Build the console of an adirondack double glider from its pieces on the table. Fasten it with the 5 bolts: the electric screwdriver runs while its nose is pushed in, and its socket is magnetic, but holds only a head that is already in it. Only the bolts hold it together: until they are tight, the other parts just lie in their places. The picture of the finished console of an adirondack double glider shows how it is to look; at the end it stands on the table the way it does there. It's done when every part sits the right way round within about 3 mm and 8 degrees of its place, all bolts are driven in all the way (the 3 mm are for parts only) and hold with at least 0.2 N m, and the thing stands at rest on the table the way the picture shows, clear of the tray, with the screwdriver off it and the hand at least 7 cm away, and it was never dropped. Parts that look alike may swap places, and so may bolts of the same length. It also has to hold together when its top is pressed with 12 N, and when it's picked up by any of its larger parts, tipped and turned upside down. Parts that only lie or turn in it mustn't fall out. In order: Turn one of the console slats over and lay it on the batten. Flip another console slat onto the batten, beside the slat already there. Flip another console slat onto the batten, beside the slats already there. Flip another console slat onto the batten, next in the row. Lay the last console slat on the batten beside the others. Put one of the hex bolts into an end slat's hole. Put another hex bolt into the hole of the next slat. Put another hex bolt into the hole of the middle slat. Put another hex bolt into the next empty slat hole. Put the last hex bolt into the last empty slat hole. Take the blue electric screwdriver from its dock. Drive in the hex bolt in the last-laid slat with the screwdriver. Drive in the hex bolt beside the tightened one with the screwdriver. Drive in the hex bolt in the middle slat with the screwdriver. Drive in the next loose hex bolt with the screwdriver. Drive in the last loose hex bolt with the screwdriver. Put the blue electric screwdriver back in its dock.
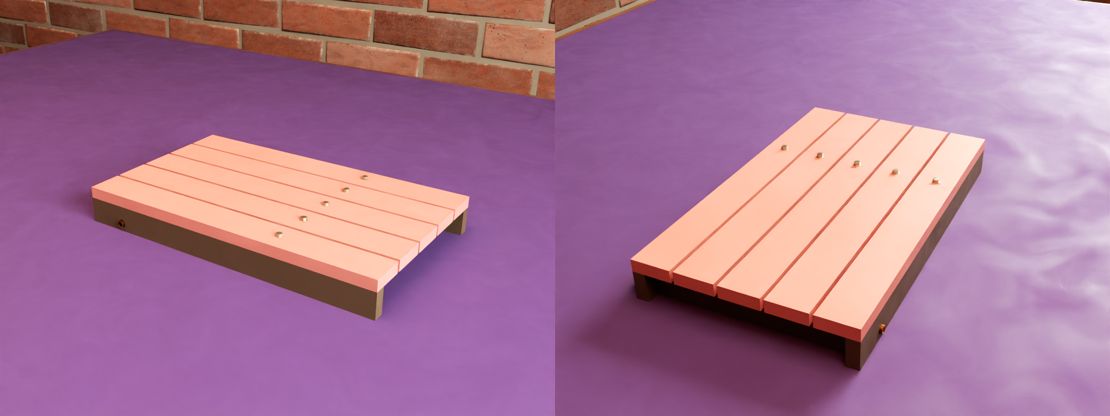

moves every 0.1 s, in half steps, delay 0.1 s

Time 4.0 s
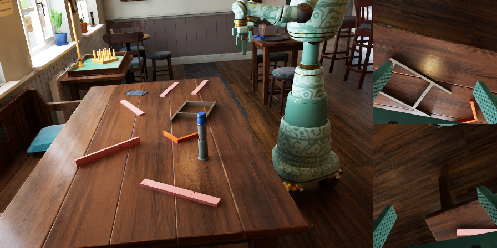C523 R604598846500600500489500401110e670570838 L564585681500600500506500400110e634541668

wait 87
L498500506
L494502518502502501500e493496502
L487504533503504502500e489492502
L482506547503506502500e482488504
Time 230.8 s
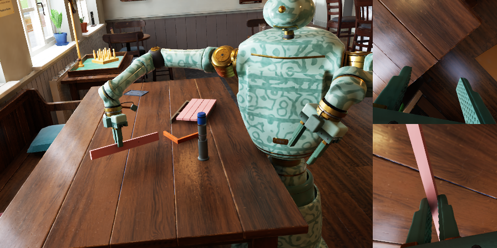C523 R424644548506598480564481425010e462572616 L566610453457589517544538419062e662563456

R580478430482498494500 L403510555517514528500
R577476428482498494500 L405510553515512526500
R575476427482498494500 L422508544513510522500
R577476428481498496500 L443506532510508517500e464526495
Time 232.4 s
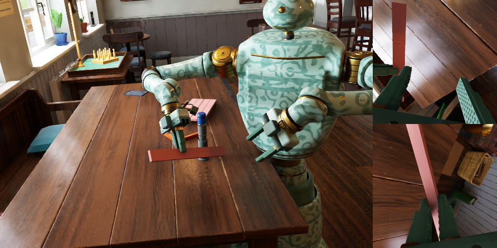C523 R489624488518575436562441448010e457588594 L540613467441572536523558421062e645574453

R576474432484498495500
R578474434484498495500
R575474434482500497500
R574474435482500497500
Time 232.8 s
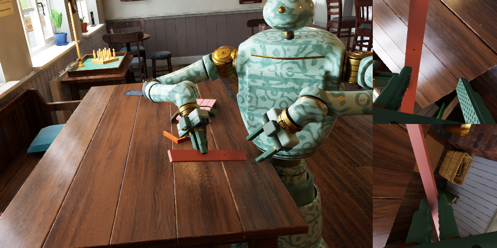C523 R505619474521566428561433457010e459597577 L540613467441572536523557421062e645574453

R560478447487498498500
R543484463490498497500
R523490480
R509496494
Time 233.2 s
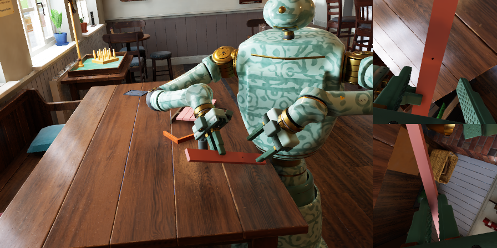C523 R517615463523559422559428463010e464602563 L540613467441572536523558421062e645574453

hold
hold
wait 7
L496502502
L483506502
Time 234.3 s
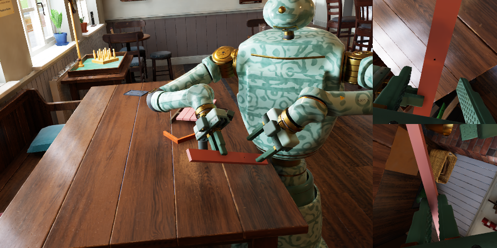C523 R517615463523559422560428464010e464603562 L540613467441572536523558421062e644574453

L469512504
L458518506502500501500
L457520507
L467518507
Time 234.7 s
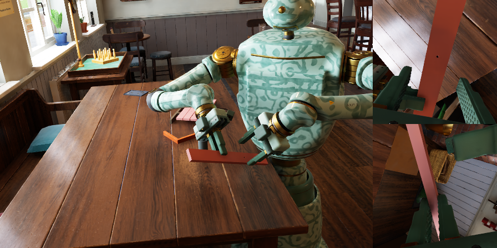C523 R517615463523559422560428464010e464603562 L533616468441572537523558422062e639576453

L477516508
L484514508
L490510507
hold
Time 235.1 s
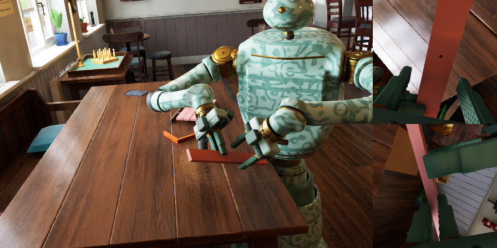C523 R517615463523559422560428464010e464603562 L528620469441572537523558422062e633578454

hold
L502500501
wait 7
L502498501500500500460
L502498501500500500460
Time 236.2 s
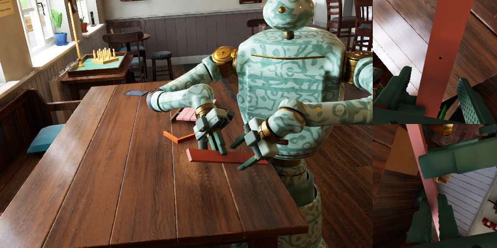C523 R517615463523559422560428464010e464603562 L528620469441572536523558422062e633579454

L500498503500500500460
L500500500500500500490
L500500500500500500490
L500500500500500500490
R502498501
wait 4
L500498503
hold
hold
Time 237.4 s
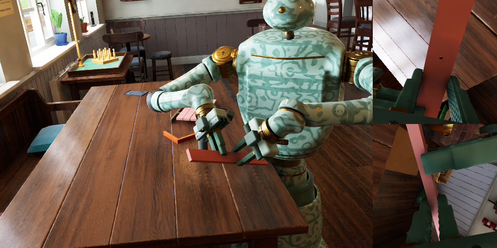C523 R517615463523559422560428464010e464603562 L528620469441572537523558422034e633579454

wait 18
R502500501499500502530
hold
hold
R500498500
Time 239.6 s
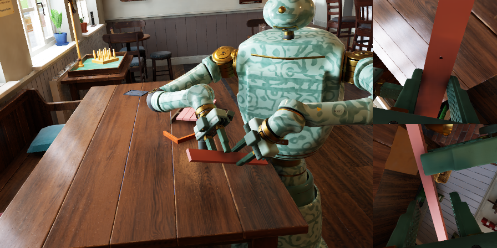C523 R517615463523558422560429464040e464603562 L528620470441572537523558422034e633579454

R498494506
R493482522 L503496500
R485472539501502498500 L503494500
R479464552504502501504 L507490498
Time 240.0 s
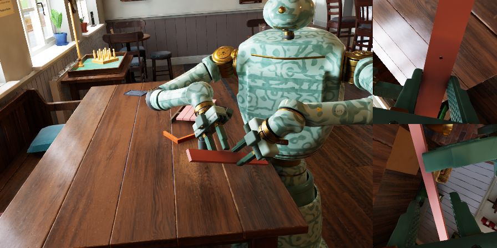C523 R516613466523558422560428464040e463602564 L528620469441572537523558422034e633579454

R463466555512504504507 L511484496497502500500
R439478554528506509500 L518470493491506498500
R419488551540510513507 L519458494484516495500
R407492550545512514500 L518450499474530491500
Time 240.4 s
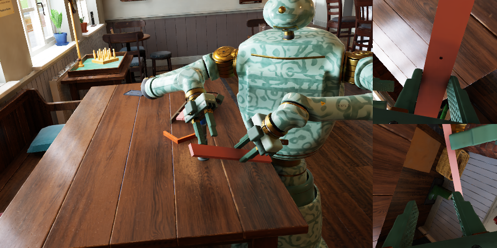C523 R506607477517569430561437452054e459593572 L531616468443574535521555419034e634577453

R404492550546512515506 L516446502467538487500
R405492553546512515500 L515446504464542485500
R406490554545514517500 L515452506466546485500
R409490551545514517500 L516458505469548484500
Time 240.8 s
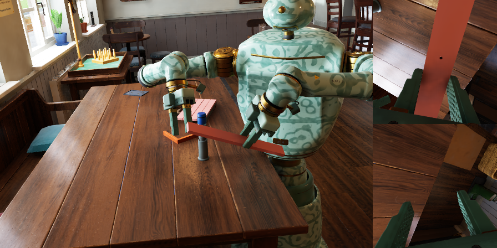C523 R486606488503589454561462430060e456581575 L534605468459586530500533406034e629566455

R418492546541512516500 L515462504472548484500
R437492537532510511500 L515468504473548482500
R458494526521508508505 L516476505477550480500
R480496513511504506500 L518484503480552480500
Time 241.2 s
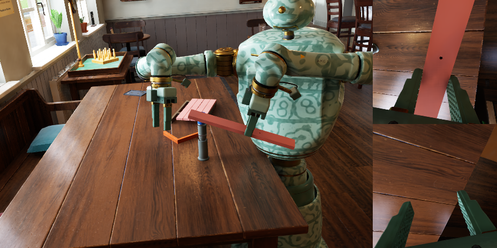C523 R471604496492597478557486419060e456574574 L537598469480595523469516406034e621556458

R495500504503500502497 L518488503483550480500
L518492503484550478500
L516496502487548480500
R502498501 L513500502492540484500
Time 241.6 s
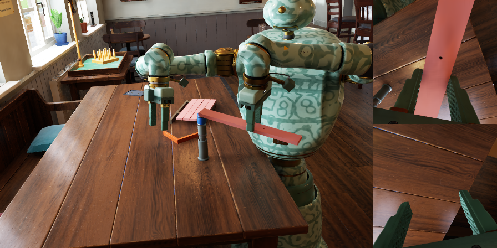C523 R469604497491598481557490418065e456573573 L541596469502599514439513422034e612551463

L509500502494526488500
L504498501498512493500
hold
hold
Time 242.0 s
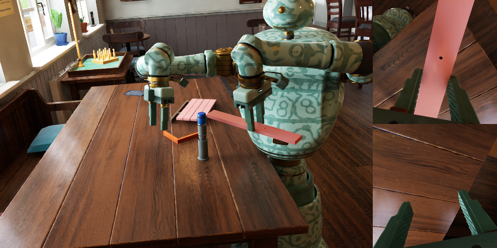C523 R469604497491598481557490418062e456573573 L542596469512599510428516433034e608550465

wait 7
B500500499
B496496492
B488490480
B479484466
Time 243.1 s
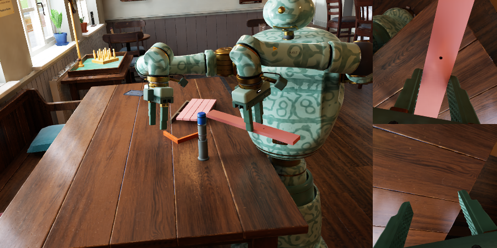C523 R468604500490598482555490417062e456573575 L540596471512599511427516434034e606550466

B472479453
B467475445
B464473440
B463473439
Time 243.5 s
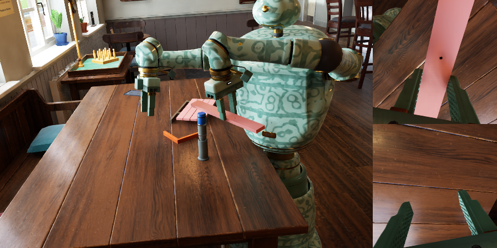C523 R455604535488598483543490410062e454573607 L523596496513599509418516445034e590550479

B465474442
B469477449
B476481460
B484487474
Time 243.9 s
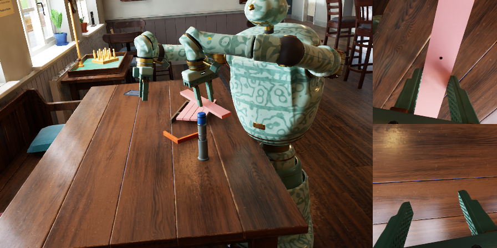C523 R448604576485598485528489405062e459573648 L508596527515599506410516458034e571550500

B493494487
B496494490
B493488482
B488480470
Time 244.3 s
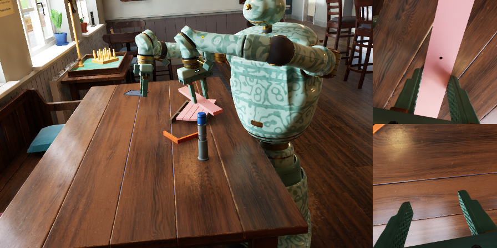C523 R447604586484598486524490403062e461573662 L505596534514599506409516463034e565550507

B483473458
B479468449
B477465444
B476464442
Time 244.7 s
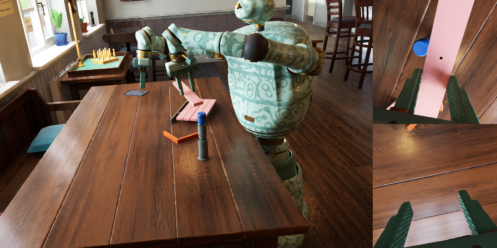C523 R441604621483598488511490401062e465573690 L492596562515599504404516475034e550550524

B477465444
B479468449
B483473458
B487480469
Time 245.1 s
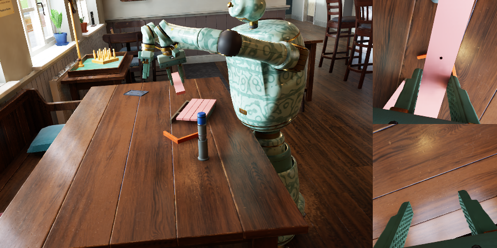C523 R442604662481598490495489401062e476573727 L483596596516599501402516490034e534550550

B493488481
B497493490
B498490488
B496482476
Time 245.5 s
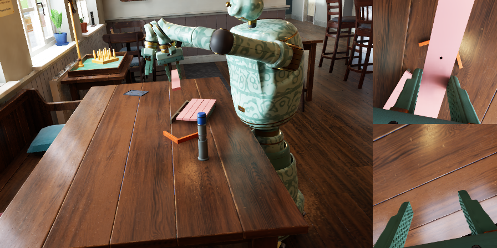C523 R443604675481598492490490401062e482573741 L480596607516599500401516495034e528550561

B494472462
B492464451
B491459443
B490456440
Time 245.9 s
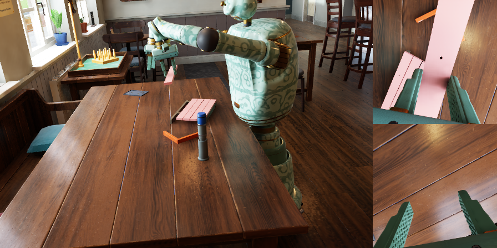C523 R444604706480598494478490403062e490573763 L473596634516599498402516507034e517550579

B490456440
B491459445
B492465452
B494473464
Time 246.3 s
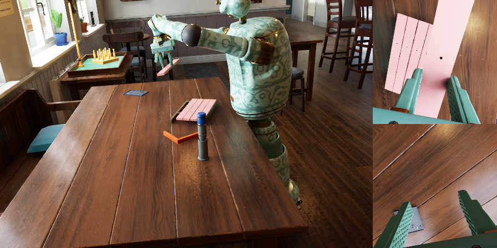C523 R452604749479598497462489408062e507573797 L469596673515599495404516524034e502550612

B497483477
hold
hold
hold
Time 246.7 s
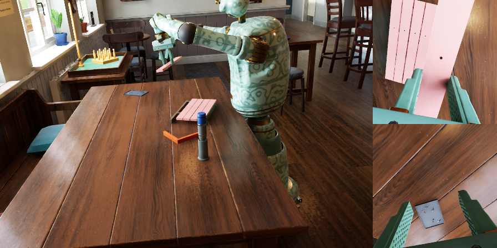C523 R457604762479598498457489410062e516573811 L469596685515599495406516529034e498550626

hold
hold
hold
hold
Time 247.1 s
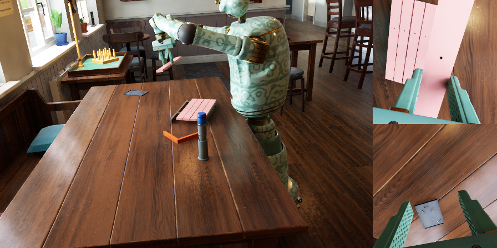C523 R457604762479598499457490410062e516573811 L469596685515599495406516529034e498550626

hold
hold
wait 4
L503504500
L503524500
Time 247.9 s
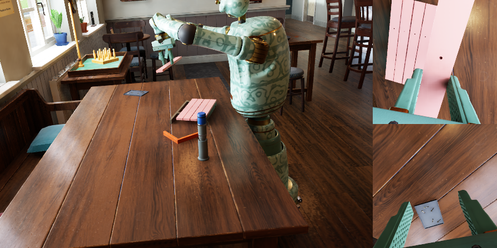C523 R457604762479598499457490410062e516573811 L469596685515599495406516529034e498550626

L503550500
L501574498
L500590497
L501598498
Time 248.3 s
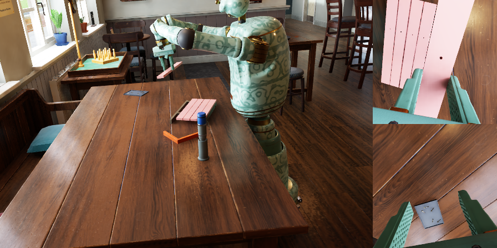C523 R457604762479598499457490410062e516573811 L469606685515599495406516529034e496557624

L500598500
L500598500
L500596500
L503596500
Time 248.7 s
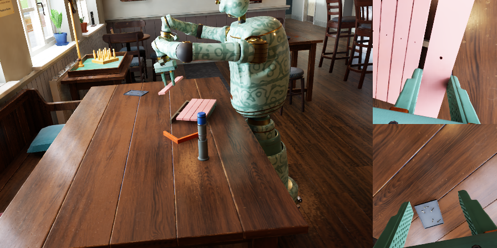C523 R457604762479598499457490410062e516573811 L469627684515599495406516529034e494571623

L504590498
L502570497
L501544498
L502520501
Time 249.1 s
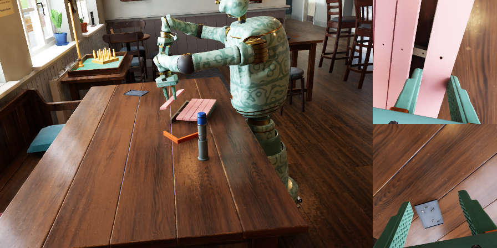C523 R457604762479598499457490410062e516573811 L469646684515599495406516529034e495583623

hold
hold
L501496498
hold
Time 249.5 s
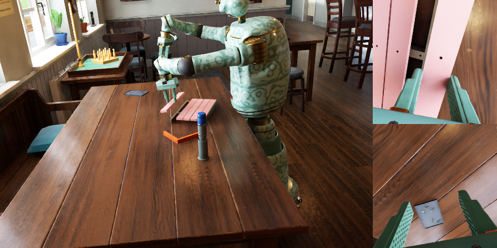C523 R457604762479598499457490410062e516573811 L469649684515599495406516529034e495585624

hold
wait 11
L504500501
L516508505
L530518510
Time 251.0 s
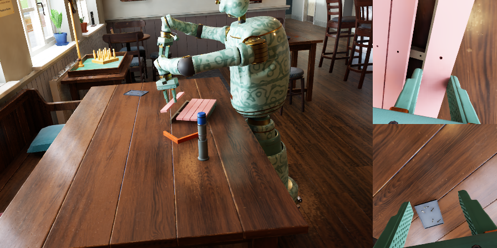C523 R457604762479598499457490410062e516573811 L469649684515599495406516529034e495585623

L539522515
L542524514
L534524511
L521522506
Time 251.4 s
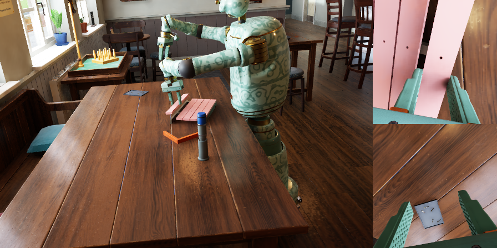C523 R457604762479598499457490410062e516573811 L476654687515599495406515529034e495588623

L510520503
L504516501
L500508500
L500502500
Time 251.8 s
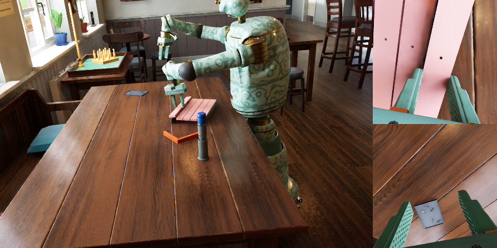C523 R457604762479598499457490410062e516573811 L479658688515599495406516529034e496591624

hold
hold
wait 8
L501502498
L502504497
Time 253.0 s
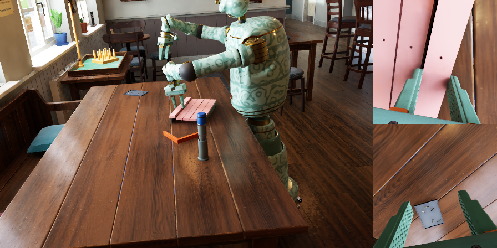C523 R457604762479598499457490410062e516573811 L479659688515599495406516529034e496591624

L504504498
L503504500
L502504501
L500504500
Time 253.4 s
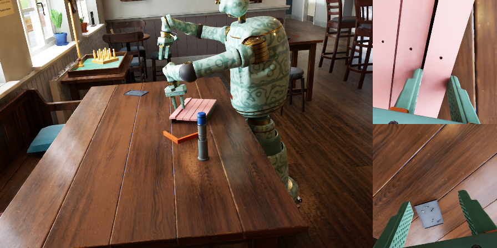C523 R457604762479598499457490410062e516573811 L479660687515599495406516529034e496592623

hold
hold
L500498500
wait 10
L503500500500500500514
L503500500500500500503
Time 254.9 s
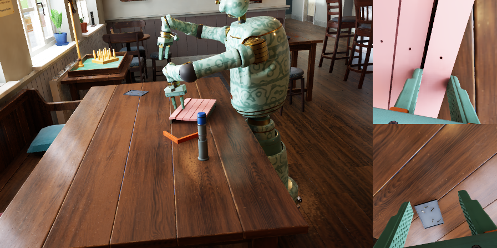C523 R457604762479598499457490410062e516573811 L479660687515599495406516529034e496592624

L503500500500500500511
hold
L500498500
hold
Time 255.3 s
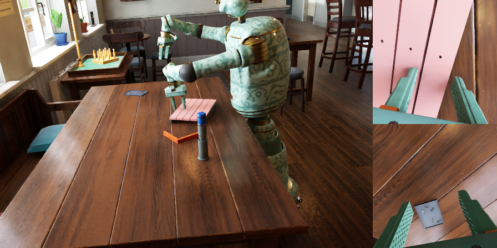C523 R457604762479598499457490410062e516573811 L479660687515599495406516529047e496592623

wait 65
R500502503502496501503 L501494498
R495510514509484502500 L501474498
R489520527516470502492 L500454493499498502500
R484528538522458504500 L497442470499494504500
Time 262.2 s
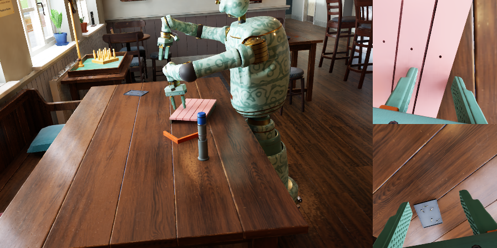C523 R456605763478598500462492408065e516574811 L479658687515599495406516529047e496591623

R481534541525452504491 L494438445500490507500
R480534543528450503500 L490442424501488508500
R481534546529450502497 L490448414500486510500
R481534546530450500500 L488452410498484509500
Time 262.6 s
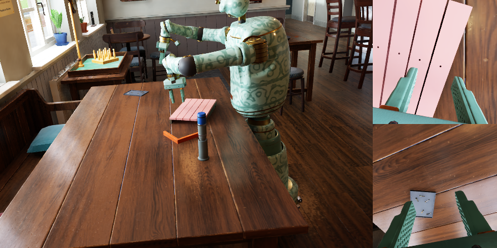C523 R452612771475596509494508400054e518579812 L478646677510599496403511523047e496582612

R481536546528450499497 L488450410497484510500
R480536543530450497500 L489450409499484512500
R479536544531450496500 L489450409500484510500
R480534543532450494500 L487450408500484510500
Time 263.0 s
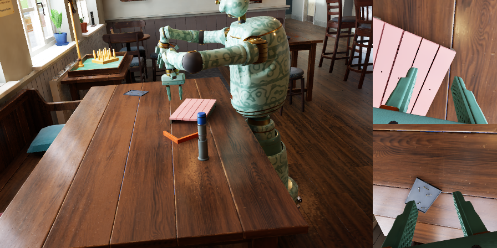C523 R448620781471594519531528409048e520584813 L475636659502600496401502512047e502574594

R479534544532452494495 L486450409500484510500
R480534543532452491500 L486450409500484510500
R480532543533452490497 L486450409502484511500
R480532543533454490500 L488450410502484511500
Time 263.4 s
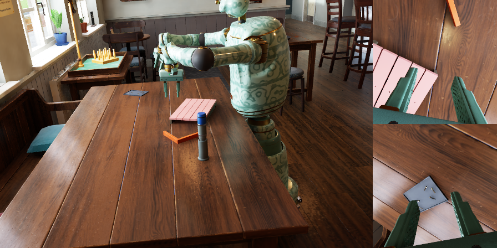C523 R443627791468590529561544434043e521588813 L473625640494600497400494500047e512568579

R480534543534454488497 L489450409502484511500
R480534543534454488500 L488450410502484511500
R480534543534456485497 L486448412503484510500
R481534546535456484500 L488448413503484510500
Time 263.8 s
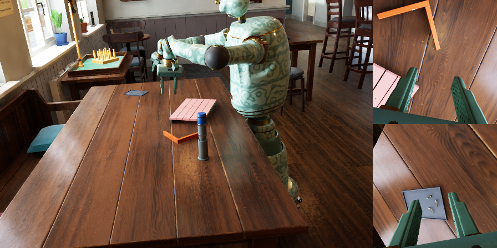C523 R438634800464585539582549470037e522591813 L470615621486599498402486488047e525565567

R479534544536458482500 L489454419503486510500
R482534544536458482500 L490464437501488508500
R480532543534458481500 L494478458501492506500
R480534543536460479500 L499490482
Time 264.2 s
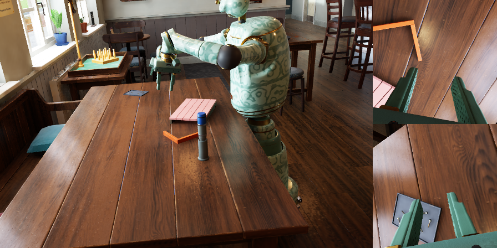C523 R434642809461579548592539509034e521594812 L467605604480598499405480478047e534564561

R480532543537462478500
R481534541537462475500 L500498500
R481530538534464478500
R484524531528472483500
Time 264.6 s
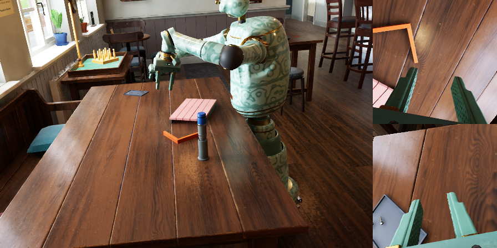C523 R430649819460572557589516543034e520596810 L467604601479598498405479476047e536564560

R490516523520480487500
R496506509510490493500
R499500502
hold
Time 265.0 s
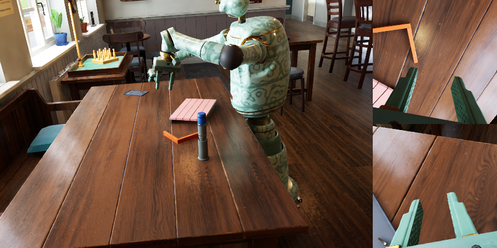C523 R427653823458567561582499557034e518598808 L467604602479598498405479476047e536564560

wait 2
B500499502
B499492512
B498481529
B497470546
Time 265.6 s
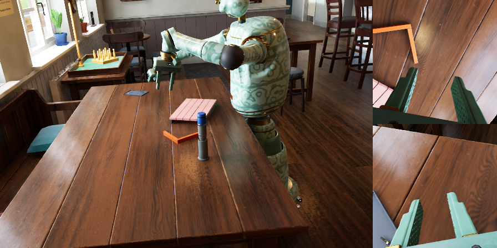C523 R425653822457567561581499558034e517598808 L468604601479598498405479475047e537564561

B497462556
B497459561
B497462557
B497470546
